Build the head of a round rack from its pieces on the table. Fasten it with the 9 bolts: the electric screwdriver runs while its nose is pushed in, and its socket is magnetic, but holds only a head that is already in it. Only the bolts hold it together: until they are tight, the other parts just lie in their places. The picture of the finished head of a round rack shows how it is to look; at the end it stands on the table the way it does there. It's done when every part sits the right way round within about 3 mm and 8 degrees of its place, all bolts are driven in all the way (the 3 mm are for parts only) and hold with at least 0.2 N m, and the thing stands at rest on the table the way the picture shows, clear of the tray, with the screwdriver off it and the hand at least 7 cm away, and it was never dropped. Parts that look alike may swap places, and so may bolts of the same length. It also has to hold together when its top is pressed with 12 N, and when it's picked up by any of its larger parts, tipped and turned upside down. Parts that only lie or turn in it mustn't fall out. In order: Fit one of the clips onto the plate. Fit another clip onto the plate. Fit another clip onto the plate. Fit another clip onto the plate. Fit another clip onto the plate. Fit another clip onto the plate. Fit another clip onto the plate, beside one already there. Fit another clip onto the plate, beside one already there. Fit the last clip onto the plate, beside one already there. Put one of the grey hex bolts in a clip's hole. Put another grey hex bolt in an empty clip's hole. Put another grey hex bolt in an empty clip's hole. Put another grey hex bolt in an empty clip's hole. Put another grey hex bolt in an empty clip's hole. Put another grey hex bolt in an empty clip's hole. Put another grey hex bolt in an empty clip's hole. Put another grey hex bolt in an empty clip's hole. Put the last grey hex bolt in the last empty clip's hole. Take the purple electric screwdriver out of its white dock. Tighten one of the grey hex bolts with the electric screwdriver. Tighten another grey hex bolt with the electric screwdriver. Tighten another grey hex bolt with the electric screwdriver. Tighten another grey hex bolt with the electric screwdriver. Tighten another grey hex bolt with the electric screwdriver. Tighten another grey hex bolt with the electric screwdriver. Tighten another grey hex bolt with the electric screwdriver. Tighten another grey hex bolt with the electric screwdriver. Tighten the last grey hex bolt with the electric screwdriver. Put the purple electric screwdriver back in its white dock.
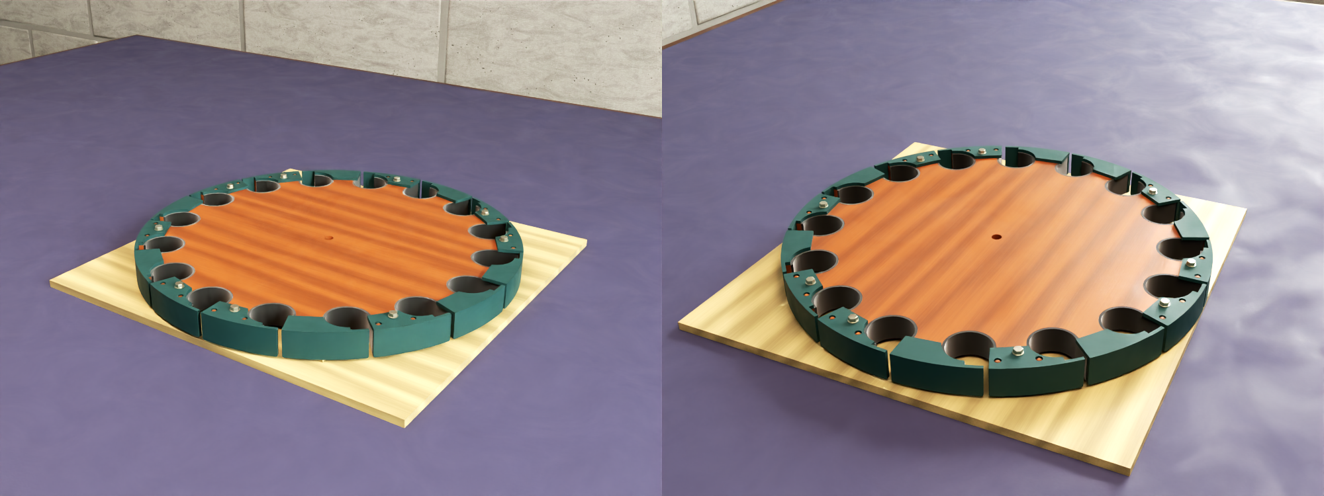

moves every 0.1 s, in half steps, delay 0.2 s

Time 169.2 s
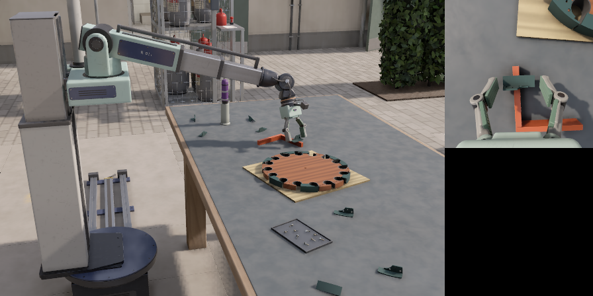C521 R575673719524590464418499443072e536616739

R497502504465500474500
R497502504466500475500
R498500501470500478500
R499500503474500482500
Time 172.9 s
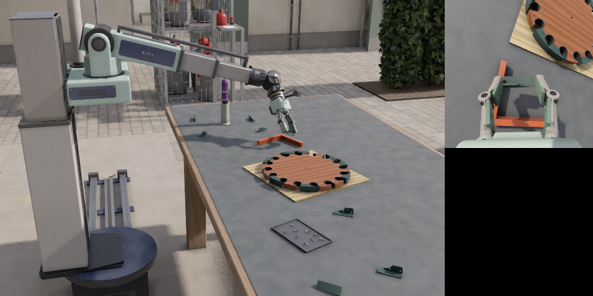C521 R564665720521577440443461428056e528615750

R444498501507460576500
R444500501511460574500
R443502500513458573500
R442504498517458573500
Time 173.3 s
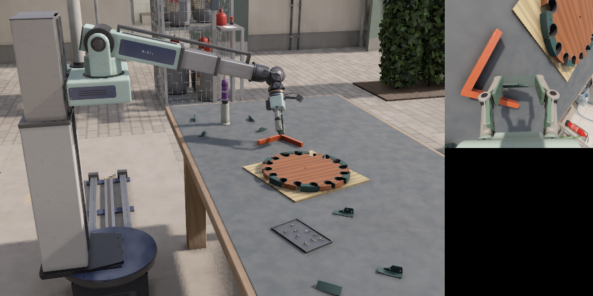C521 R555665720499584446481446418056e531611748

R442506498521458571500
R443508497523458572500
R447512499527458570500
R452516499530460568500
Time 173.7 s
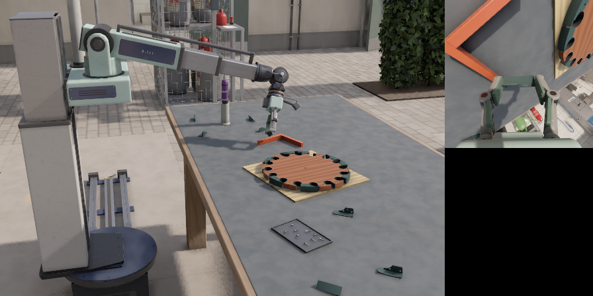C521 R545666720477585452522456413056e534612744

R457522501531462565500
R463528504533466560500
R475534509526472547500
R492538514516484530500
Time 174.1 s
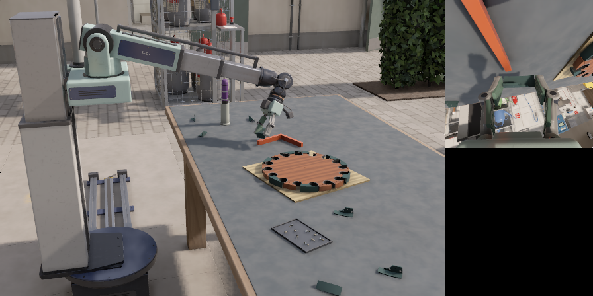C521 R537669720456580459553486416056e538617741

R502532512508492514500
R505522509
hold
hold
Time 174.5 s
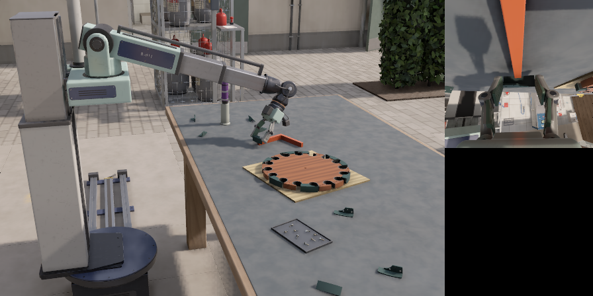C521 R536674722448576461560500420056e542624742

hold
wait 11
R504506500
R508510502501500502500
R508512502
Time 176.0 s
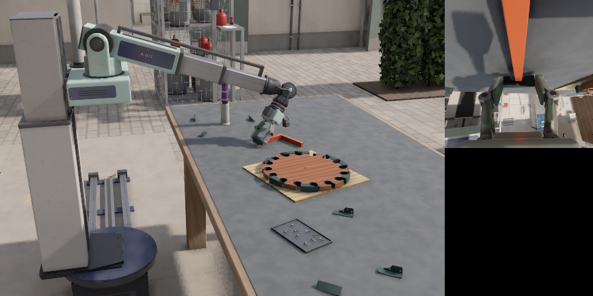C521 R536674722449576461560500420056e542624742

R506510503
hold
R501502502500500500516
hold
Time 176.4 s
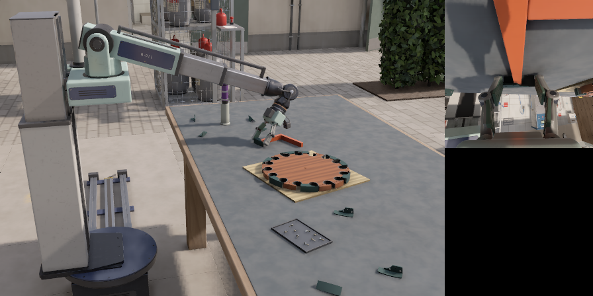C521 R537676722448576461560500420056e544626742

hold
hold
hold
hold
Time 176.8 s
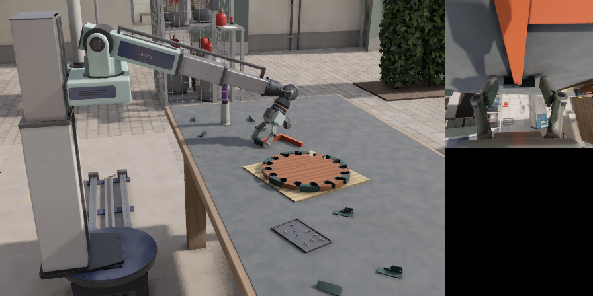C521 R537676722448576461560500420072e544626742

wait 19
R500484500
R501462502
R501454502512488500500
R499462503527472499500
R495478503541456500500
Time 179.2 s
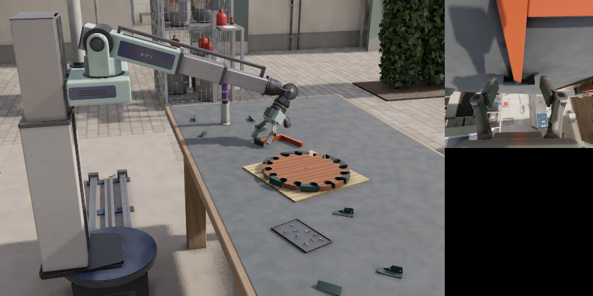C521 R538673722448576461560501420072e543622742

R493488504549444498500
R494494506551438497500
R494498506549434494460
R492498507548432492460
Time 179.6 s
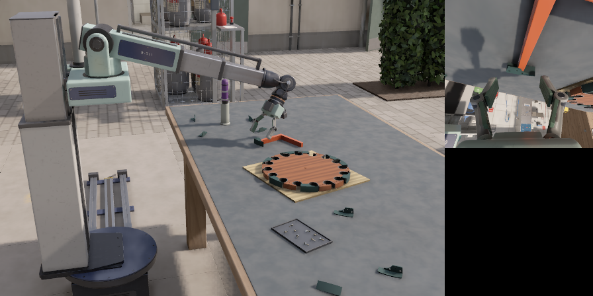C521 R537669723457584468578516439072e536614739

R490498508544430489460
R491500509542430489483
R491500509540430485500
R493500508537428484500
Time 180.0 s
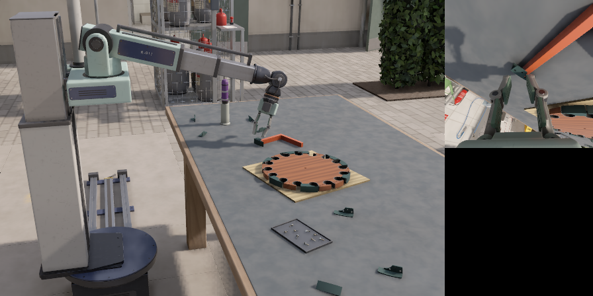C521 R535669723472593478595524479029e527610735

R490500508533426482500
R492502507530428479500
R491504505525432479500
R495510503520446482500
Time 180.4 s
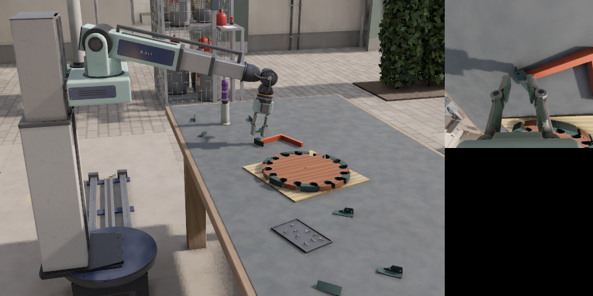C521 R534669724487599490596515524029e517607730

R498520501513460486500
R500520500507478492500
hold
R500506500
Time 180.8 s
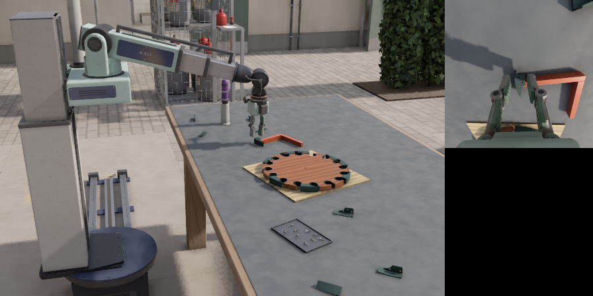C521 R533671725499600499585502552029e511609727

hold
hold
hold
hold
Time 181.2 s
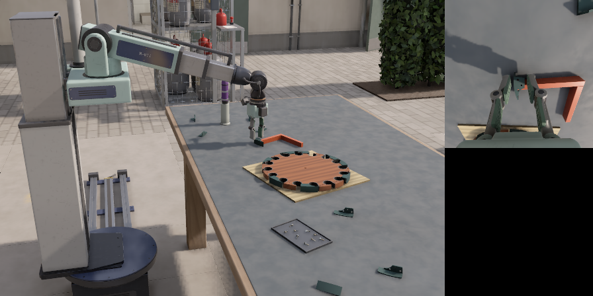C521 R533672725499600499584501554029e510609727

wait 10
R498502501502500499500
R496504502
R496506502
hold
hold
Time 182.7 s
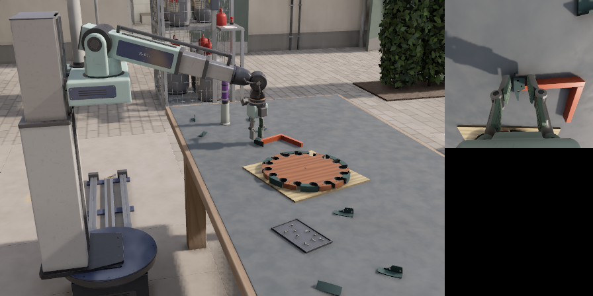C521 R533673725500600500584500554029e510610726

R500502500500500500489
hold
hold
R500500500
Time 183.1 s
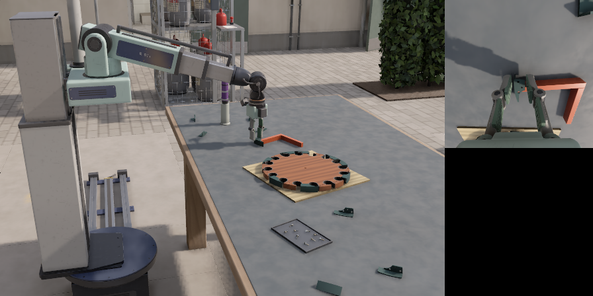C521 R533673725500600500584500554020e510610726

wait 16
R499492498
R494474497
R493456488500510500500
R502446470500532500500
R512446450499554498500
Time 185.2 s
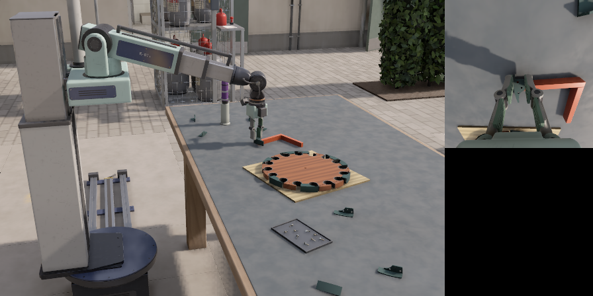C521 R532671725500600500584500554020e509607726

R523452433499570498500
R526462422499578498500
R533472414499582498500
R538480411499582498500
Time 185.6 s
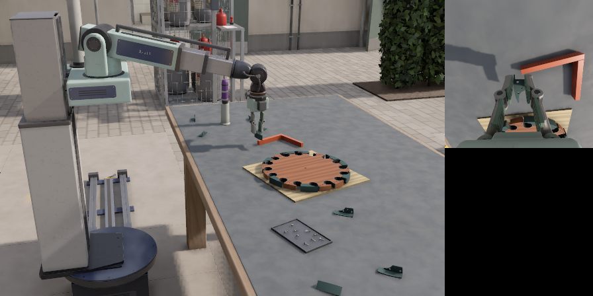C521 R534662717501600500596499527020e511600718

R540486410499582498500
R540490410499582498500
R539496413499584498500
R539500413499584498500
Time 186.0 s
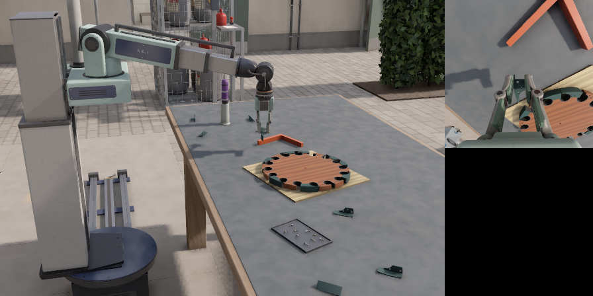C521 R540659703501600499598499480020e517598706

R539508413501584497500
R537520418501578497500
R531536428501568497500
R525548445499552498500
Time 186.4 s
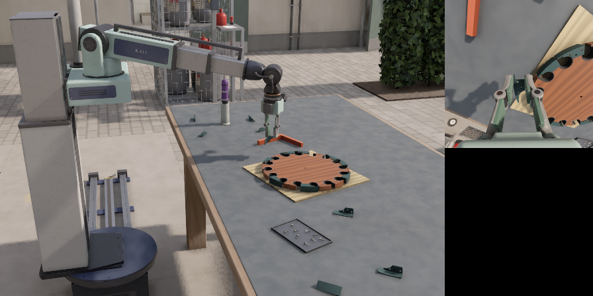C521 R546659689502600499578498437020e523599693

R515552465499532498500
R508546482
R502532492
hold
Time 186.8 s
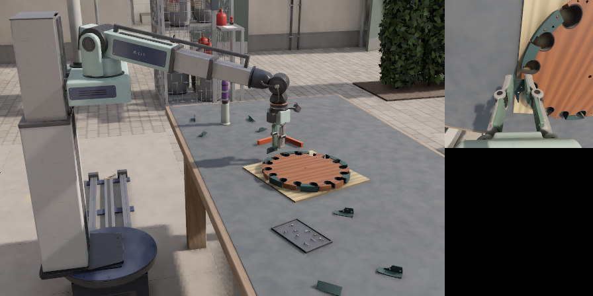C521 R551667680502600498557497418020e526606687

hold
hold
hold
hold
hold
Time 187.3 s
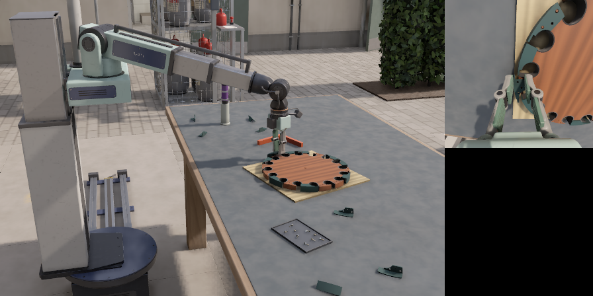C521 R551669680503600498556497418020e526608687

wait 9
R503502496
R507504492
R508506489
R507506492
R504508495
R502508499
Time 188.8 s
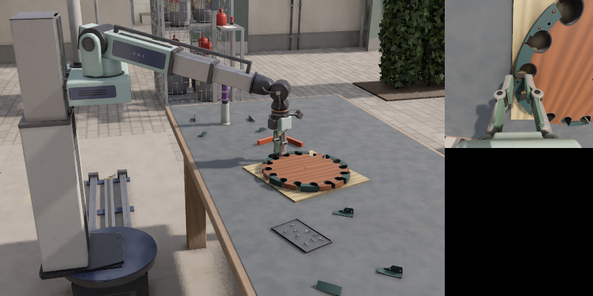C521 R552670678503600498556497417020e527608686

hold
R500504500500500500505
R500502500500500500504
hold
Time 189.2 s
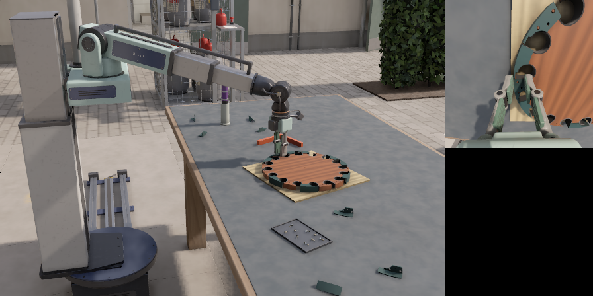C521 R552671678503600498556497417023e528609686

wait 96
R502498499
R502480499496498502500
R503464494490494508500
R511460478478486519500
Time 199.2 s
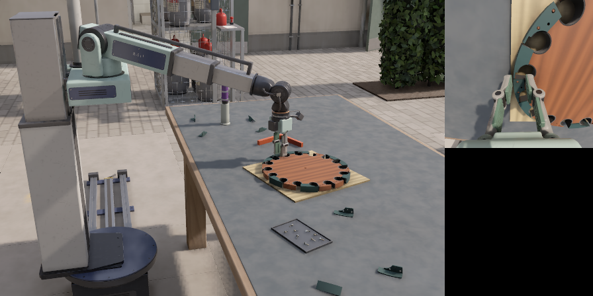C521 R552671678503600498556497418024e528609686

R521468459464480529540
R531482444455474538540
R534488438452472542540
R532492442459476538540
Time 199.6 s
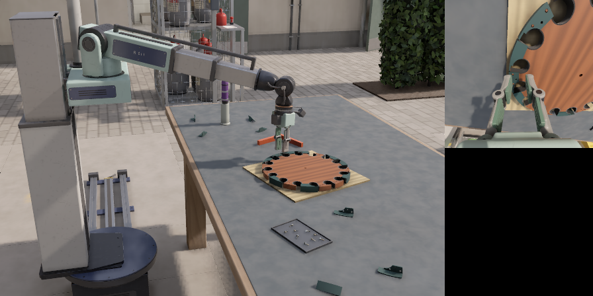C521 R554665674493599485563493423024e537605689

R527492453469482531521
R516496471481490520500
hold
R502500495
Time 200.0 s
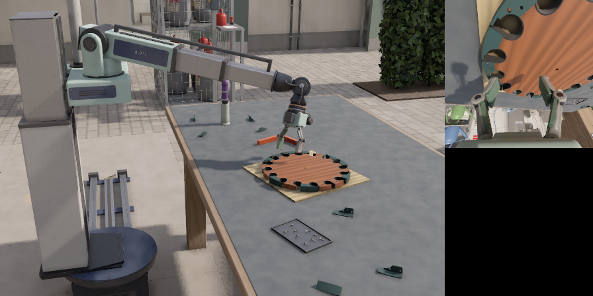C521 R559664665477589462574491434072e550609691

R500500500498500501500
R500500500
hold
hold
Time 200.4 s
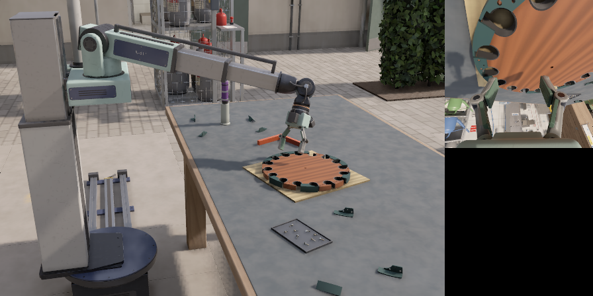C521 R559664664475588459575492435072e551609692

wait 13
B500496500
B500490500
B500482500
B501474500
B501466500
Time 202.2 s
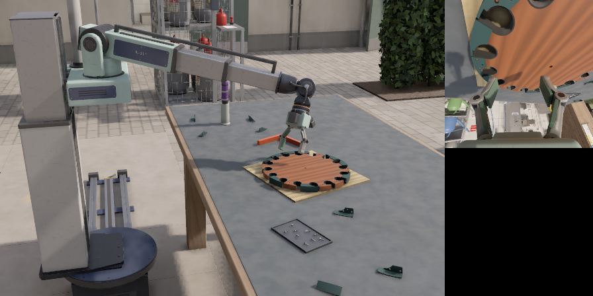C521 R560664661475588459575492435072e551609688

B500459501
B500453501
B501448501
B501443500
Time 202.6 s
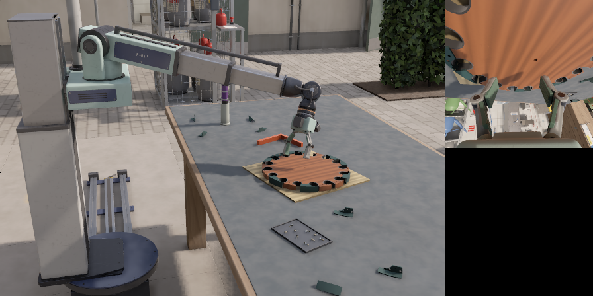C521 R563664647475588459576491435072e555609672

B501438500
B501434501
B501430501
B501428501
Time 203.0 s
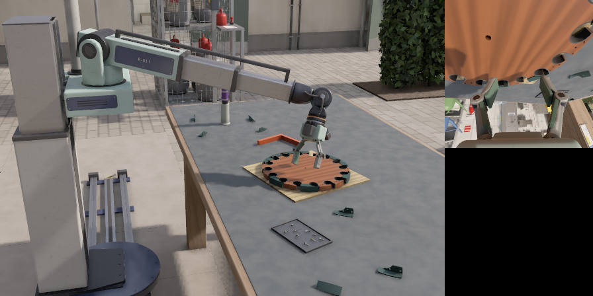C521 R568664623475588459576492435072e561609648

B501426500
B501426501
B501426501
B501426501
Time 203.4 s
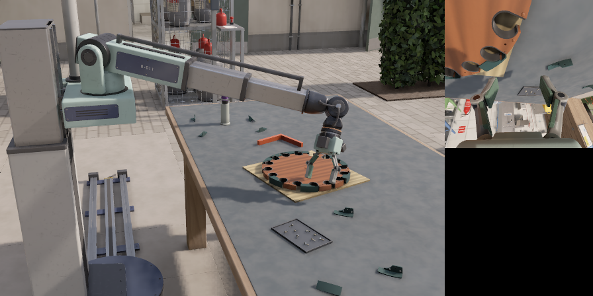C521 R575664594475588459576492435072e567609618

B500427500
B500430500
B501434501
B501438501
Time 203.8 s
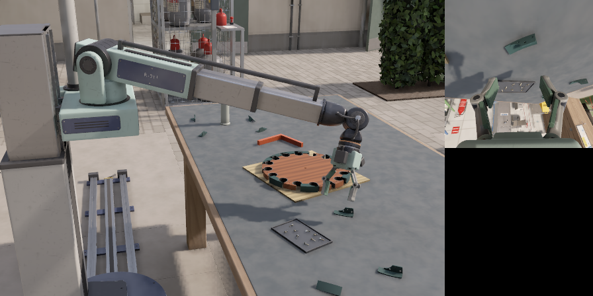C521 R582664564475588459576492435072e574609588

B500442501
B500447500
B501453500
B501460500
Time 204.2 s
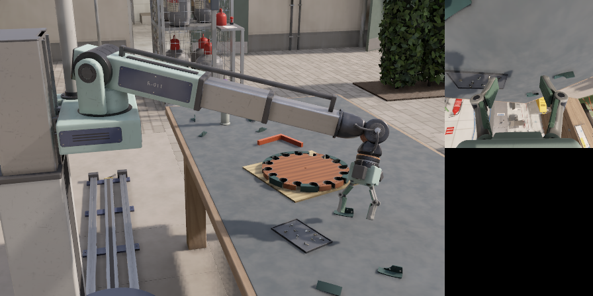C521 R588664539475588459576492436072e579609565

B500467501
B500474501
B500481500
B500488500
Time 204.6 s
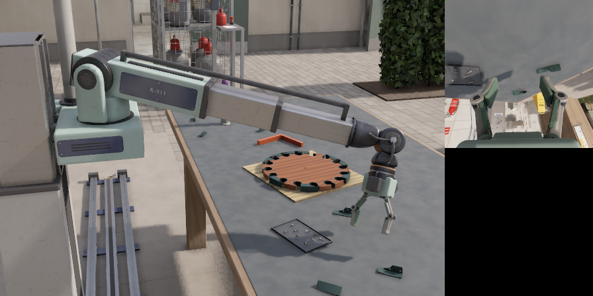C521 R591664524475588459576492436072e583609551

hold
hold
hold
hold
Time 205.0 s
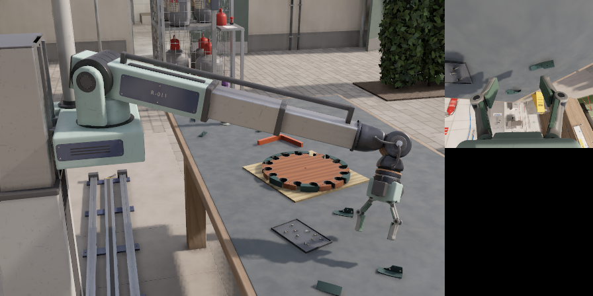C521 R592664520475588459576492436072e583609548

hold
hold
hold
hold
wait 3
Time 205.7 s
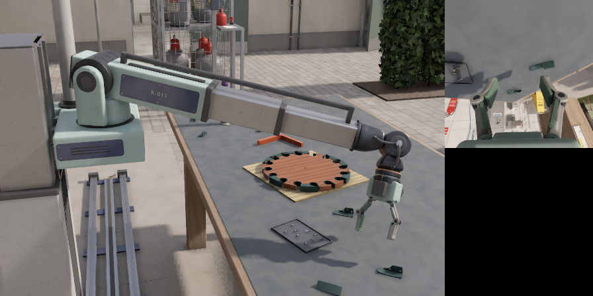C521 R592664520475588459576492436072e583609548

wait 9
R501500497498498501500
R507504484492494507500
R514508467482490512500
R522514445468482525500
R527518428458476536500
R529520425453474544500
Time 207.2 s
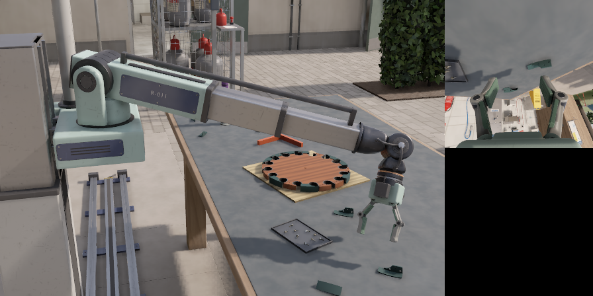C521 R594665515472582451580491440072e587613548

R529524432453474544500
R520532453464482534500
R510536472478488521500
R502528487
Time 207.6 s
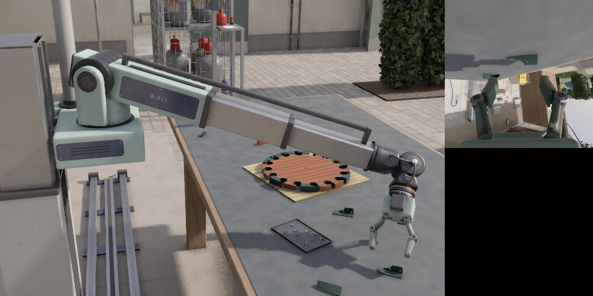C521 R598669504464559428589498454072e596628549

hold
hold
hold
hold
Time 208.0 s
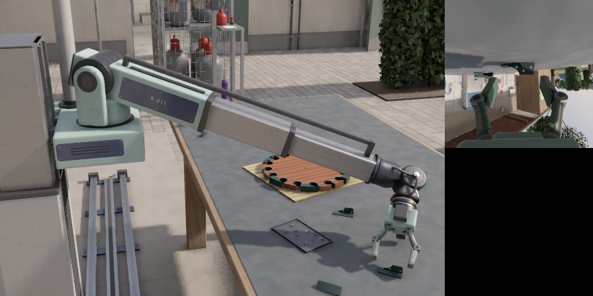C521 R599672502463555425590500456072e597634549

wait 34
R501506502
R499522503
R499534503
R499532503
R500522500500500500481
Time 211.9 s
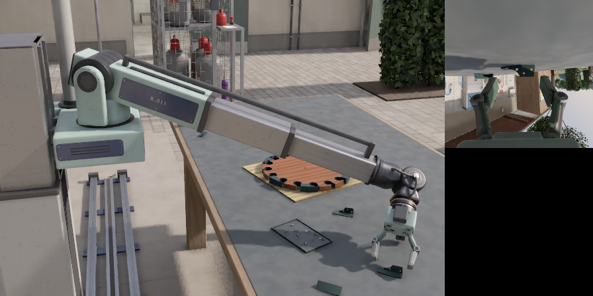C521 R599675502463555425590500456072e597636549

R500510500
hold
hold
hold
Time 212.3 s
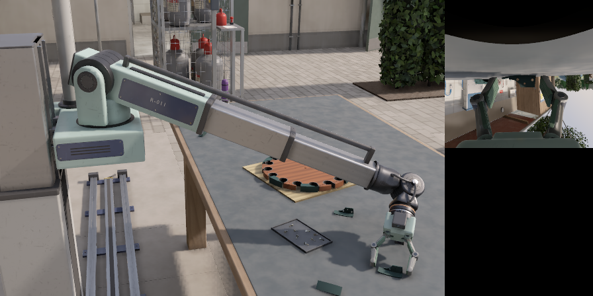C521 R599677503463554425590500456056e597639550

hold
R500500500500500500495
hold
hold
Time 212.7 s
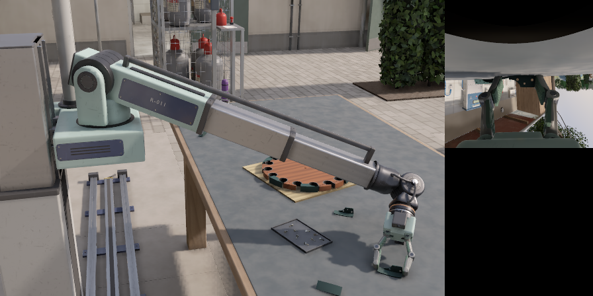C521 R599677503463555425590500456056e597639550

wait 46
R500496500
R497480504
R497462515498500496500
R497450549499504489500
R496448584497508481500
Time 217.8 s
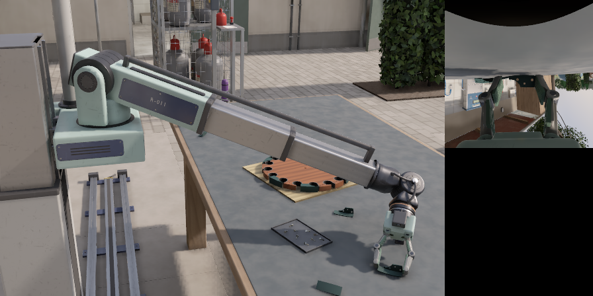C521 R598675503463555425590499456056e597636550

R494454610497514470500
R492462623495518462500
R488470628497520456500
R485474631497522456500
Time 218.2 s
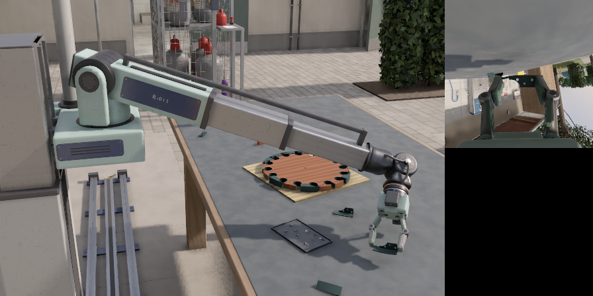C521 R598667519467558426586485450056e593627564

R484480637498522455500
R484484641499522457500
R487488642499522457500
R487488642500522459500
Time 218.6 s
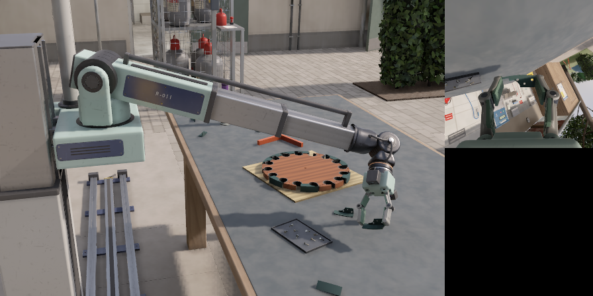C521 R595664541474565428572464441056e587621582

R486488640500522459500
R484488641501522461500
R487488639501524461500
R492490639504524461500
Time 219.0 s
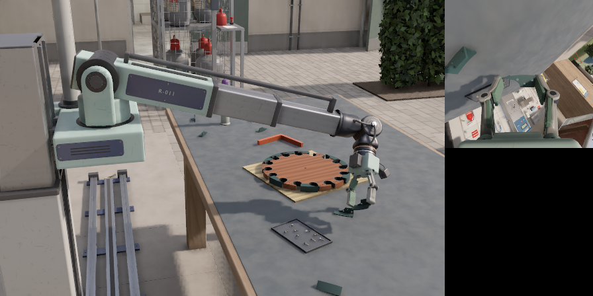C521 R593662565481570431554448434056e580616601

R496492634504524461500
R497492632504524461500
R494494631504524461500
R492496635505524463500
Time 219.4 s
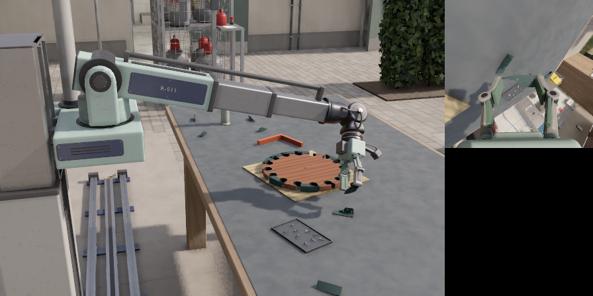C521 R592660587488574434532440427056e576612620

R485498638507524462500
R484500641508526464500
R483498639508526464500
R487498639509526463500
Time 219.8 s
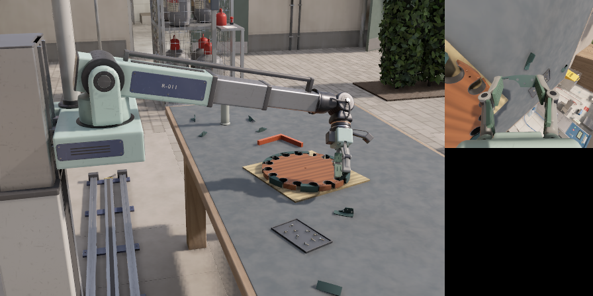C521 R591660610496577437508437422056e570610638

R486504637509526463500
R485508636509526463500
R483510635510526465500
R484508637510526465500
